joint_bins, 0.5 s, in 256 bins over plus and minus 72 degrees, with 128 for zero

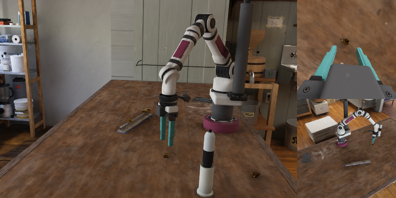R joints -54 42 93 -14 51 10, 261 355 68, 0 0 -100, 50 -87 0, 50. Camera 251 1308 470, 8 -96 -25, -100 -9 2

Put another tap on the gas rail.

128 130 128 128 126 89 75
